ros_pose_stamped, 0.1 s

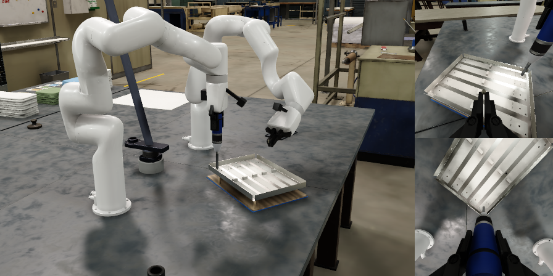R 279 25 982, 0 0 -100, 9 -100 0, 38. L 457 127 908, -22 -85 -49, -97 25 -1, 2. Camera 911 -1338 1432, -42 85 -32, 90 44 -1
right_pose: {position: {x: 0.2788, y: 0.0249, z: 0.9824}, orientation: {x: 0.999, y: 0.044, z: 0.000, w: 0.002}}
right_gripper: {position: 0.0376}
left_pose: {position: {x: 0.4573, y: 0.1265, z: 0.9080}, orientation: {x: 0.525, y: -0.683, z: 0.312, w: 0.400}}
left_gripper: {position: 0.0019}

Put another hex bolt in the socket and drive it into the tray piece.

right_pose: {position: {x: 0.2793, y: 0.0230, z: 0.9774}, orientation: {x: 0.999, y: 0.043, z: 0.002, w: 0.001}}
right_gripper: {position: 0.0012}
left_pose: {position: {x: 0.4576, y: 0.1267, z: 0.9078}, orientation: {x: 0.525, y: -0.683, z: 0.312, w: 0.400}}
left_gripper: {position: 0.0000}
